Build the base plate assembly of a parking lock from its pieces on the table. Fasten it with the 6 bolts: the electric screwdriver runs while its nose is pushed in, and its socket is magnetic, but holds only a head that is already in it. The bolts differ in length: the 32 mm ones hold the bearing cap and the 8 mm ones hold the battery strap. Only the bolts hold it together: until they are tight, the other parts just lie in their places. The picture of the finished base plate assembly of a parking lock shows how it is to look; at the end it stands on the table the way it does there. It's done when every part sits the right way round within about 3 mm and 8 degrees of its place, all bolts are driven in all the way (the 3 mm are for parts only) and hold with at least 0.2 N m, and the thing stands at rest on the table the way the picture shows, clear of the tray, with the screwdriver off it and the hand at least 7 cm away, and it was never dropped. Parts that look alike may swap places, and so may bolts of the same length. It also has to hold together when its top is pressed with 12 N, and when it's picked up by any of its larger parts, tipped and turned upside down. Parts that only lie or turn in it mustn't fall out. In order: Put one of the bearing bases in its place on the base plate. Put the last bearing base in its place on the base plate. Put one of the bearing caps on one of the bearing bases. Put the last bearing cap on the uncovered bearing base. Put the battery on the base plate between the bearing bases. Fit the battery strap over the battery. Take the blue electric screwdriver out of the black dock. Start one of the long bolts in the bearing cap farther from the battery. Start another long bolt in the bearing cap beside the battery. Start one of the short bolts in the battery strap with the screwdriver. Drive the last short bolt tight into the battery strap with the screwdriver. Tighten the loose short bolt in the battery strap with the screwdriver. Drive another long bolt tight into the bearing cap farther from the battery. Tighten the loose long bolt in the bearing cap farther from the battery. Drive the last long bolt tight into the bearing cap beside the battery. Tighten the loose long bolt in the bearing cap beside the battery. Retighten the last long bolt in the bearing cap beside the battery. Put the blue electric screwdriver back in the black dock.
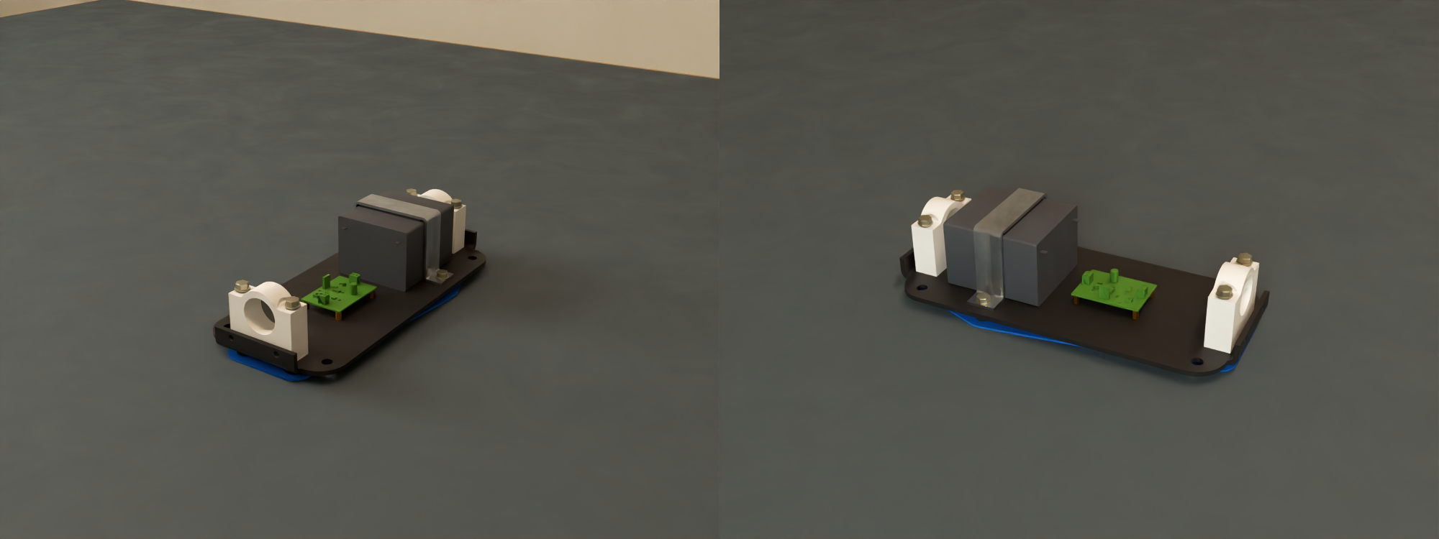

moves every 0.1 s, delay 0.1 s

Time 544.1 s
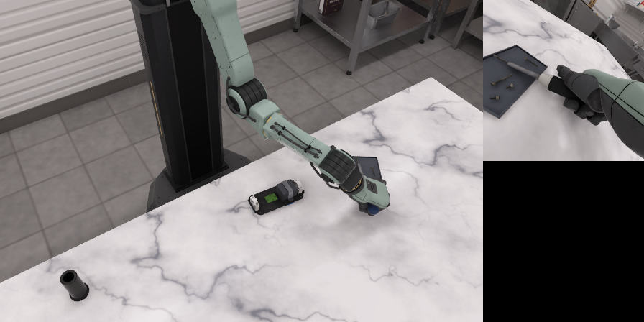C549 R589749421500600506600501497000t579615595i528538585m507537570r485537561e504693479

R500499495
R499498493
R498499494
R499499497
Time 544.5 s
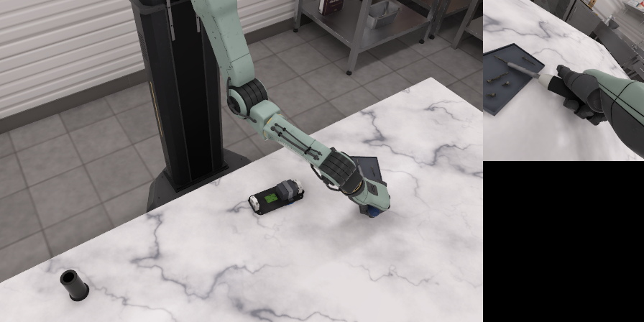C549 R589749418500600506600501497000t579615595i528538585m507537570r485537561e505692478

hold
hold
hold
hold
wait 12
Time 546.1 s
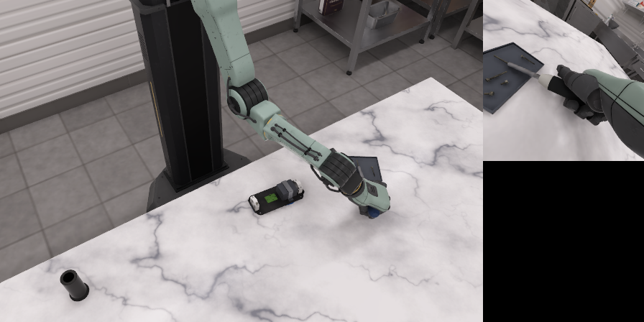C549 R589749418500600506600501497000t579615595i528538585m507537570r485537561e505692478

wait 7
R500497500
R500487500
R500475501499500500500
R497463501495502502500
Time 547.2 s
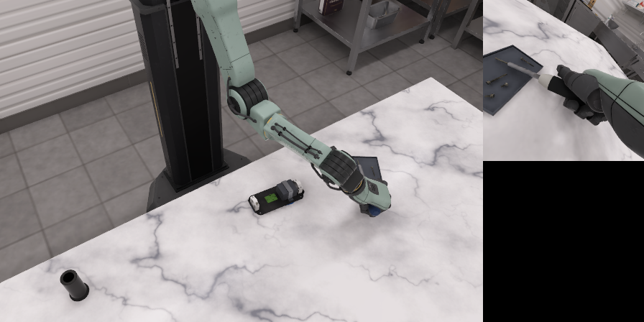C549 R589746418500600505600501497000t579615595i528538585m507537570r485537561e505692478

R492455500491504504500
R482455497487506505500
R473460493485507506500
R469466493485507507500
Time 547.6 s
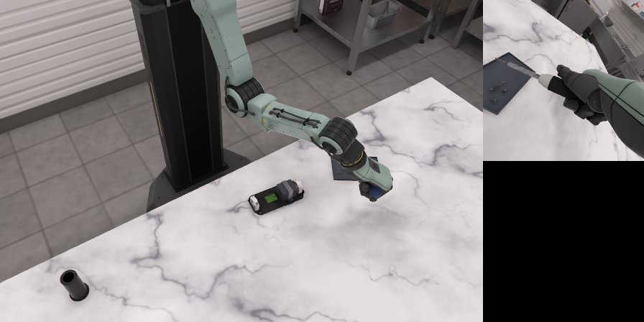C549 R583728417494599489599505490000t579615595i528538585m507537570r485537561e503694482

R469470494485507507500
R471472496484507507500
R473474499484507508500
R475475501484507508500
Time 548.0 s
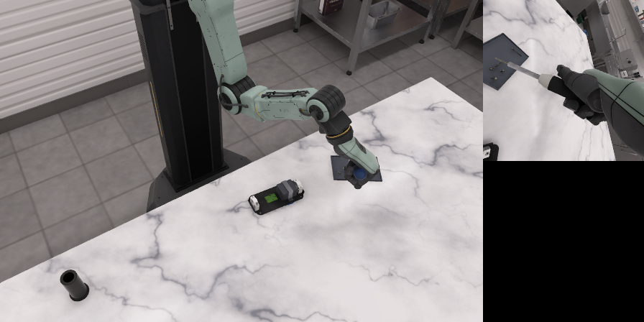C549 R569714414483593468597510477000t579615595i528538585m507537570r485537561e498697489

R476476503484507507500
R477478505484507507500
R479480507484507507500
R480480508483508507500
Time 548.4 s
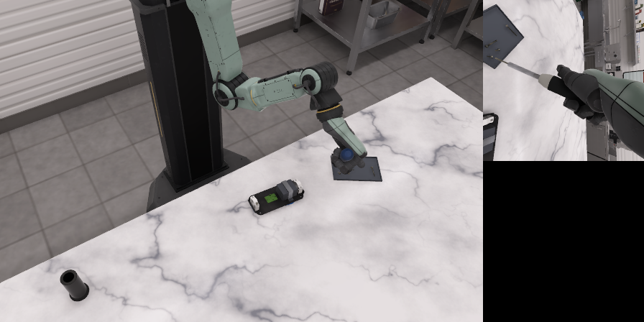C549 R559704415470581449593512465000t579615595i528538585m507537570r485537561e494700496

R480480508483508507500
R480482508484507507500
R479484509484507507500
R480485510484507507500
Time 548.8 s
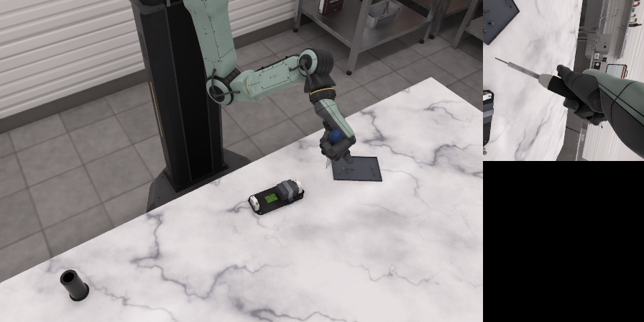C549 R549695418456562435587510452000t579614595i528538585m507537570r485537561e489702504

R479487510484507507500
R477491508484507507500
R475496504485507506500
R479503500490505504500
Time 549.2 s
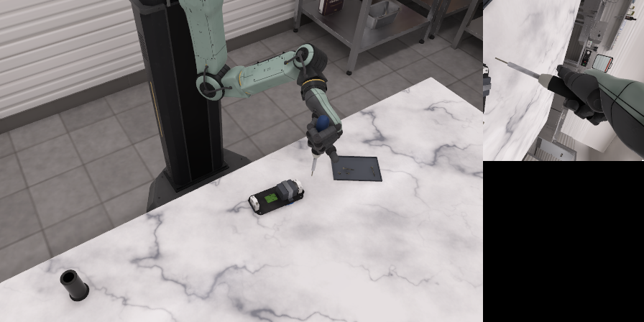C549 R539690421444540428580506441000t579614595i528538585m507537570r485537561e480703511

R486507497
R494505497
R499502499
hold
